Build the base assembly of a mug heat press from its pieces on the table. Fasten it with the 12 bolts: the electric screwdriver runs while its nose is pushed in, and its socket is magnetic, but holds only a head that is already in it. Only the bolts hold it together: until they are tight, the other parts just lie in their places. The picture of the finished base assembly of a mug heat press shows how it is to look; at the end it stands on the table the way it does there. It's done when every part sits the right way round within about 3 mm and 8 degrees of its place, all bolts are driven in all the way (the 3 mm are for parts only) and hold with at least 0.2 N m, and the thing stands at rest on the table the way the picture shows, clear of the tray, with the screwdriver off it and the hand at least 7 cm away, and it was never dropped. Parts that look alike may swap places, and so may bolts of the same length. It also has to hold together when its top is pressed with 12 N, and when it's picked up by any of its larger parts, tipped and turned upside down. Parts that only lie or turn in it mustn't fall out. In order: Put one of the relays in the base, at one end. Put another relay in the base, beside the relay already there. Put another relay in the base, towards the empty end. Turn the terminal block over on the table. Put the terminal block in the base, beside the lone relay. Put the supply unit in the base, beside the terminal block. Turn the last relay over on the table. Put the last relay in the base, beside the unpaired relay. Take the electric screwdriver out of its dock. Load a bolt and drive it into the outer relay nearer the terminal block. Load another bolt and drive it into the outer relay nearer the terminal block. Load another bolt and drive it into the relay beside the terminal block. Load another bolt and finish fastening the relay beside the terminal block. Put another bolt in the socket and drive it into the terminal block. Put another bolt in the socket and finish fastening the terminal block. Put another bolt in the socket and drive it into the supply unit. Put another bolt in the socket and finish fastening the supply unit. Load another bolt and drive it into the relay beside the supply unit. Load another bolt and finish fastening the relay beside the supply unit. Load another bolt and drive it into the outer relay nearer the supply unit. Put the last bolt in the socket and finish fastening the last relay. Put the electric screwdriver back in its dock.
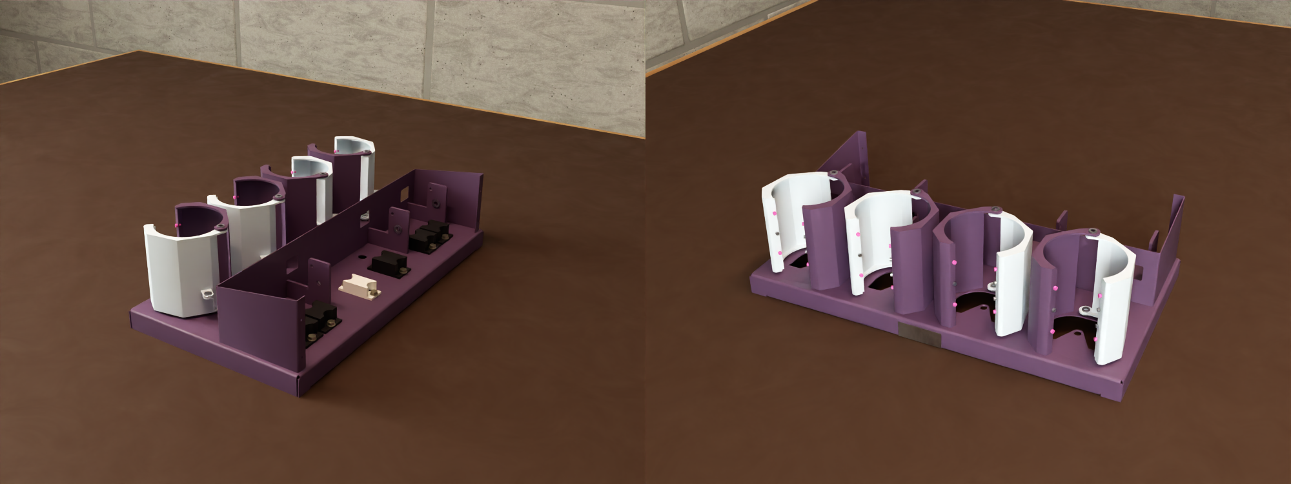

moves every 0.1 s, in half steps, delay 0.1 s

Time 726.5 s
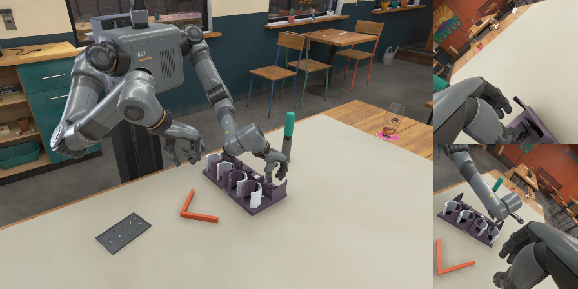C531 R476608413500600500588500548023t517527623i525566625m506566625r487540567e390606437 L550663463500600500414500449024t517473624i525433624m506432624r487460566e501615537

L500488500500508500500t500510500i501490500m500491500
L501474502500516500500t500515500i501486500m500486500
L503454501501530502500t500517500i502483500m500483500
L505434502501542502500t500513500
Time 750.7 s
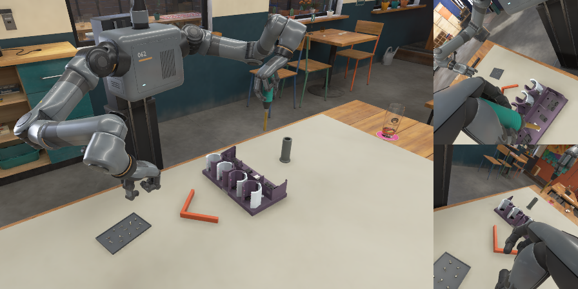C531 R441638409488599505561503579009t518529607i526565609m506544575r487540567e365597439 L539595494513599493594490533028t517475623i526429625m506432624r486457556e541580579

R435584495503472508500t500495500i500498499 L415474439501528502500
R437586495501474510500t500495499i500495498m500500498r500500498 L415476439499528503500
R446590496501474510500t500500498i499493497m500500497r500500497 L415476439498528501500
R454592495501474508500i499493498m500500497r500500497 L415478439500528500500e484482419
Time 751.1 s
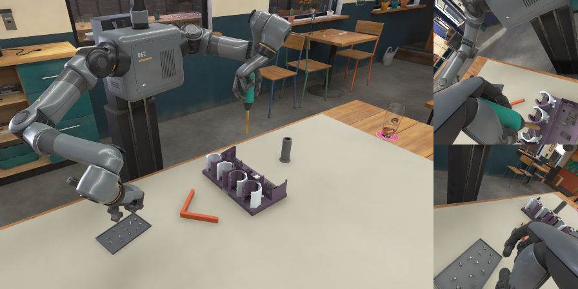C531 R428654408482598504546505589010t518527607i525562608m506544575r487540567e363597440 L523591482511599491598490514028t517475623i526429625m506432624r486457556e541577566

R467582497501476508500t500504500m500500497r500500497 L413480439500528500500e481470422
R478568499498480507500t500504500m500500497r500500497 L416484440498528501500e479460427
R487546500498486505500t500501502i501505503m500500503r500500502 L424490446498524501500
R492528501499492503500t500501501r500500504 L434494455498520501500
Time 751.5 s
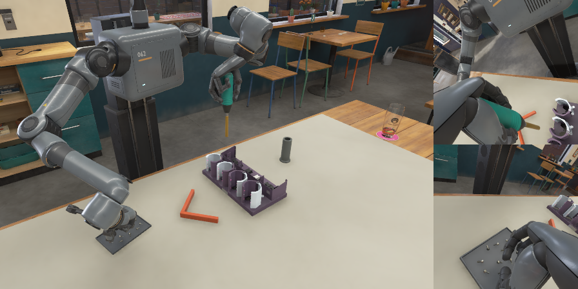C531 R420672407475597502529506595003t518530606i525555606m506544571r487540563e368601441 L504587469509599489599490493028t517475623i526429625m506432624r486457556e537570549

R498512501i500505502 L450498467498516501500
L467500480498512501500t504473491
L484500491
hold
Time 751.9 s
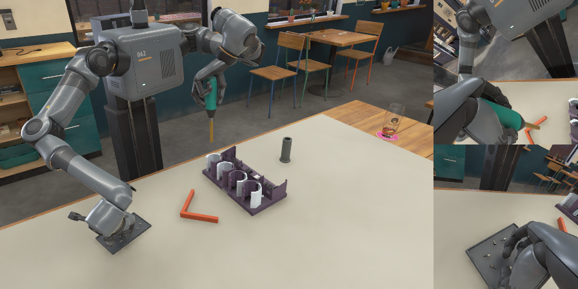C531 R419676407474597500526506596005t518531607i525561609m506544575r487540566e369603441 L493587460508599487598490481028t517475623i526429625m506432624r486457556e532568538

hold
hold
hold
hold
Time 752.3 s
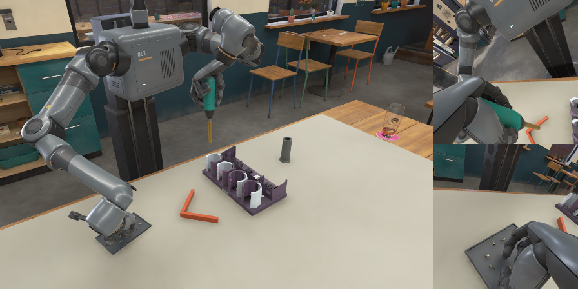C531 R419676407474597500526507596005t518531607i525561609m506544575r487540566e369603441 L492587460507599487598490480028t517475623i526429625m506432624r486457556e531569537

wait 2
R496500501
R492506501
R485512501
R483516500
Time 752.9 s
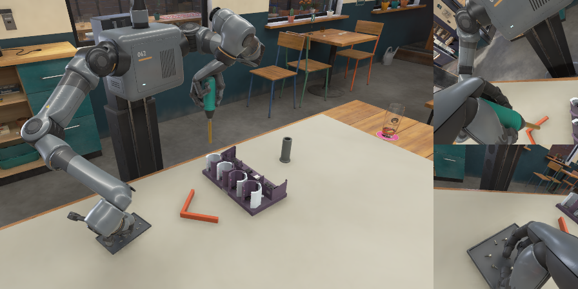C531 R418677407474597500526507596005t518531607i525561609m506544575r487540566e369603441 L492587460507599487598490480028t517475623i526429625m506432624r486457556e531569538

R485518499
R492518501
R496514501
R500508500 Lt503473491
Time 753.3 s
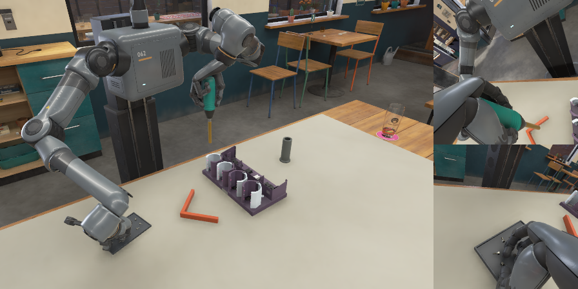C531 R415681407474597500526507596005t518531607i525561609m506544575r487540566e369603442 L492587460507599487598490480028t517475623i526429625m506432624r486457556e531569538

R500504500
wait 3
Rt499500501
hold
hold
Ri500501500
hold
Rt499501500i500499500
Rt500505500i500495500
hold
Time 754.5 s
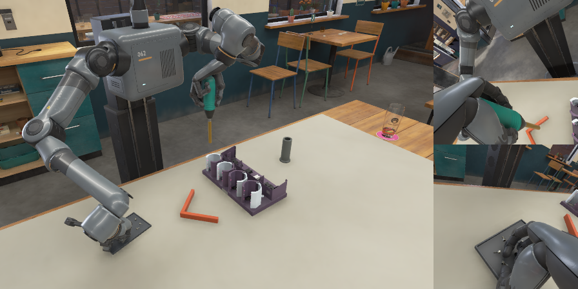C531 R415681407474597500526507596004t517532608i525561609m506544575r487540566e369604442 L492587460507599487598490480028t517475623i526429625m506432624r486457556e531569538

R499504503i499495500
Rt500502500i500496500
Rt500502500i500496500
Ri500496501
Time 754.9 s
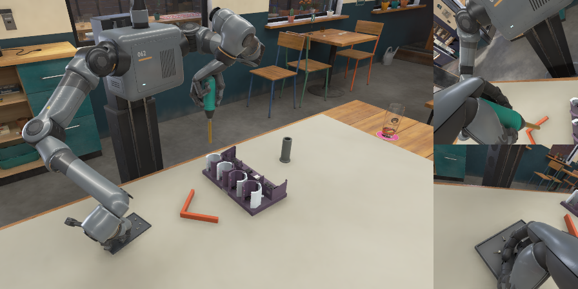C531 R415682407474597500526507596000t518537607i525555608m506544575r487540566e369604442 L492587460507599487598490480028t517475623i526429625m506432624r486457556e531569538

Rt500503501i500496501
hold
Rt499500501i500501500
Rt500500499i500498498m500500499r500500499
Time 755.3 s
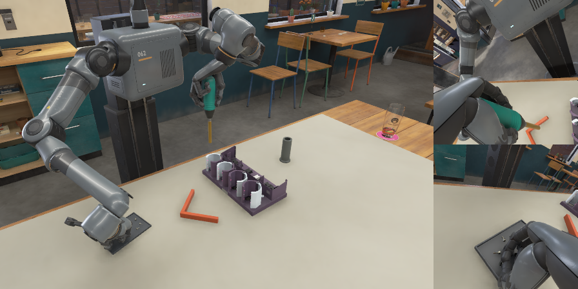C531 R415681407474597500526507596000t518539607i524551609m506544575r487540566e369604442 L492587460507599487598490480028t517475623i526429625m506432624r486457556e531569538

Rt500501499i500497498m500500497r500500497
R500504500
R500502500m500500497r500500497
R500500500m500500497r500500497
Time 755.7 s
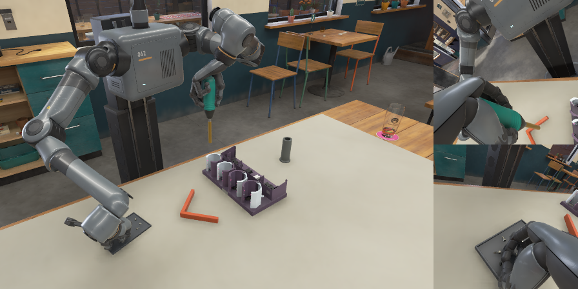C531 R415682407474597500526507596000t518539607i524551608m506544572r487541564e369604442 L492587460507599487598490480028t517475623i526429625m506432624r486457556e531569538

R500496500m500500497
R500492500m500500497r500501498
R500488500
R500486500r500501499
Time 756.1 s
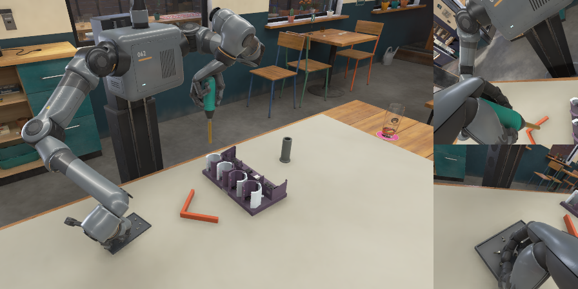C531 R415681407474597500526507596000t517539607i524551609m506544569r487541561e368604442 L492587460507599487598490480028t517475623i526429625m506432624r486457556e531569538

R500484500t501502499
R500486500
R500492500
hold
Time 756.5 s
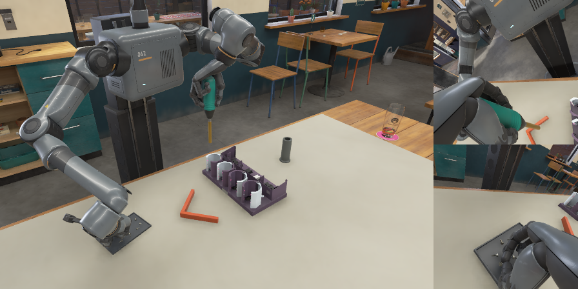C531 R415678407474597500526507596000t517539607i524551609m506544568r487542560e368602441 L492587460507599487598490480028t517475623i526429625m506432624r486457556e531569538

hold
hold
hold
hold
hold
hold
hold
hold
hold
Lm500510497
hold
hold
Lm500510496
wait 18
R501494504499504503500 L498496501
R506488504498510505500
R513482508498520511500
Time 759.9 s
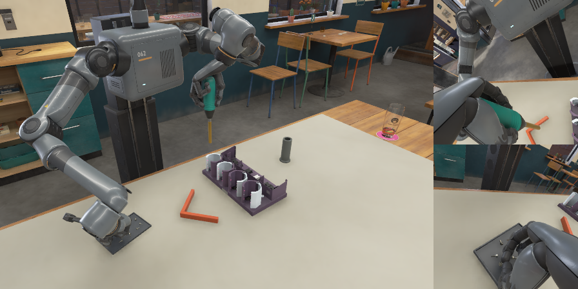C531 R415677407473596500527507596000t517539607i524551609m506544568r487542560e367602441 L492587460507599487598490480028t517475623i526429625m506432624r486457556e531569537

R524476513498530518500
R534470520497540522500 L500498500
R543468525498548526500
R548470528502552529500e514500493
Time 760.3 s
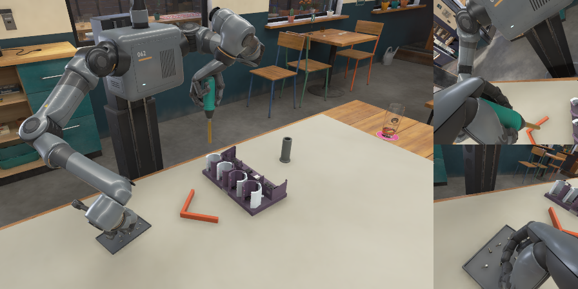C531 R420672410463593505546514588000t517539607i524551609m506544568r487542560e368602441 L492587460507599487598490480028t517475623i526429625m506432624r486457556e531569537

R552472528504554530500 L498496501
R554476528506554530500 Le502492499
R553480530510554528500
R551482531514554527500
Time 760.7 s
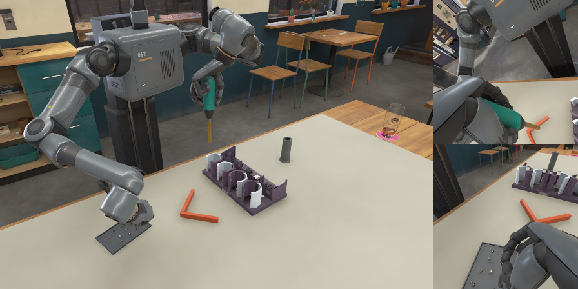C531 R431666416449582525572525564000t517539607i524551609m506544568r487542560e372604439 L492587460508599487598490480028t517475623i526429625m506432624r486457556e531568537

R550482527515554524500e522504503
R550484529519554523500
R550486529521554522500
R551488531524554519500
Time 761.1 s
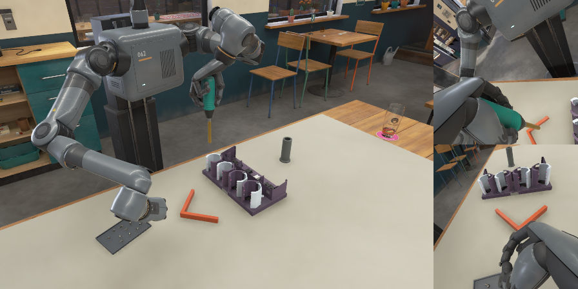C531 R444661425452565559588536532000t517539607i524551609m506544568r487542560e377607440 L492587460507599487598490480028t517475623i526429625m506432624r486457556e532567538

R548488530525554517500
R545490531526554514500
R545490533527556510500
R546490535528556507500
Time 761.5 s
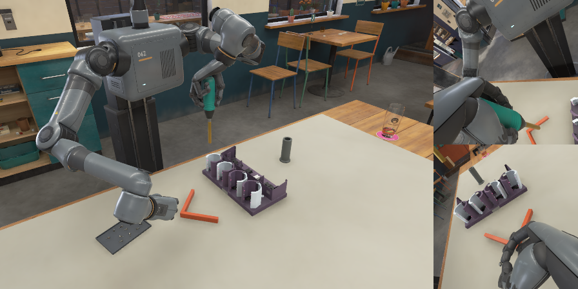C531 R454658431471548582590543506000t517539607i524550609m506544568r487542560e377609443 L492587460507599487598490480028t517475623i526429625m506432624r486457556e532567538

R545492533529554505500
R545494533530554502500
R545494537532554500500
R545494539530554496500
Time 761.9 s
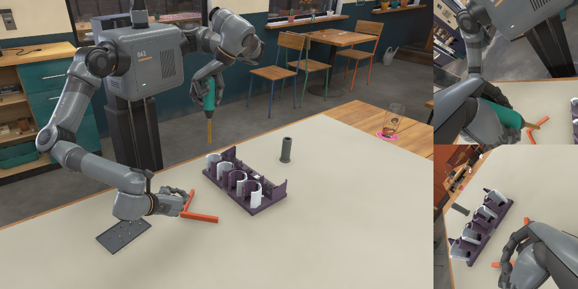C531 R466656438506528596585549480000t517539607i524550609m506544568r487542560e370615451 L492587460507599487598490480028t517475623i526429625m506432624r486457556e532567538

R545496539529556492500e460528563
R546500541526554489500
R547504543523548488500
R546504546519538489500
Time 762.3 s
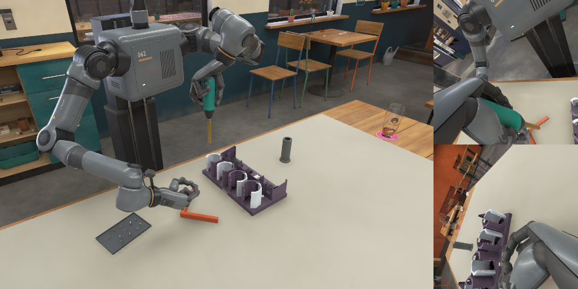C531 R477654446545506589575551459000t517539607i524550609m506544568r487542560e363621464 L492587460507599487598490480028t517475623i526429625m506432624r486457556e532567538

R545506550514528491500
R542506549507518495500
R537504544503510497500
R526500533
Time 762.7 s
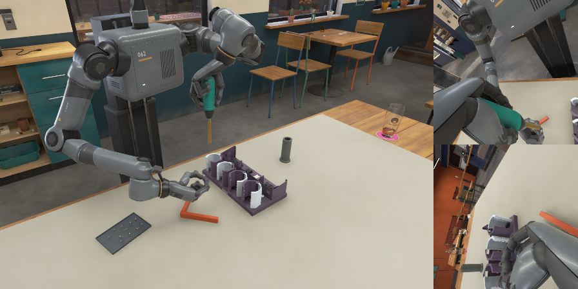C531 R488655456564493577568552448000t517539607i524550609m506544568r487542560e362627475 L492587460507599487598490480028t517475623i526429625m506432624r486457556e532567538

R519500523
R511500513
hold
hold
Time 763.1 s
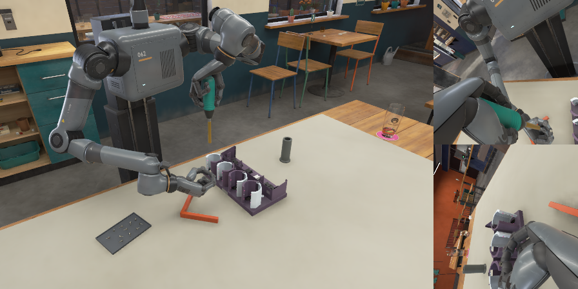C531 R492655461565492576568552448000t517539607i524550609m506544568r487542560e364628477 L492587460507599487598490480028t517475623i526429625m506432624r486457556e532567538

hold
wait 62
L500502500502498499500
L498510501500494500500
L498524501500488500500
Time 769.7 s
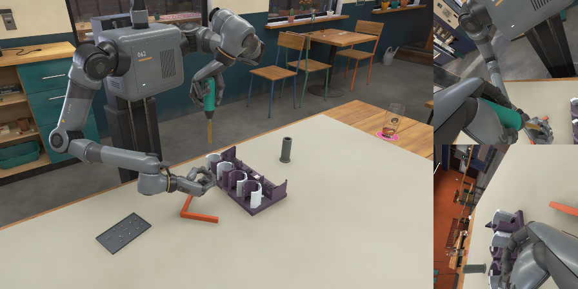C531 R492655461565492576568552448000t517539607i524550609m506544568r487542560e364628477 L492588460508599488598490482028t517475623i526429625m506432624r486457556e532567537

L499536503500480500500
L499548503499474498500
L499558503499468498500
L499558503497468499500
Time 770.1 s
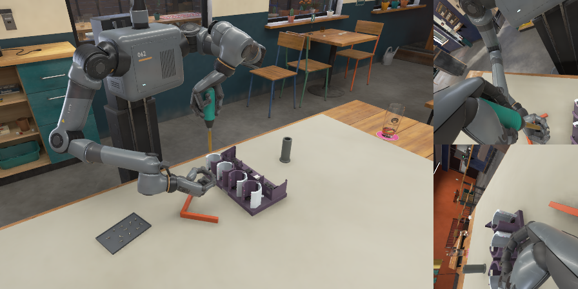C531 R492655461565492576568552448000t517539607i524550609m506544568r487542560e364628477 L492597460511599489599489498028t517475623i526429625m506432624r486457556e533572541

L498552501497472499500
L498538501500480500500
L498526501500486500500
L498514501500492500500
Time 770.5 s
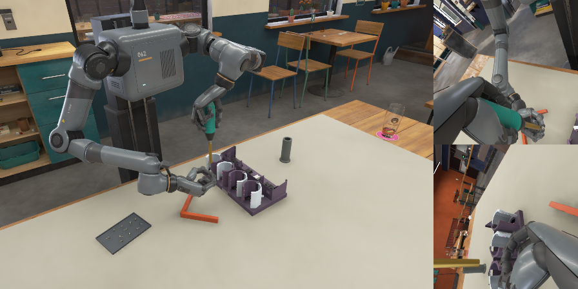C531 R492655461565492576568552448000t517539607i524550609m506544568r487542560e364628477 L492608460513599491598489517028t517475623i526429625m506432624r486457556e535578547

hold
hold
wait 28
Rt501503499
hold
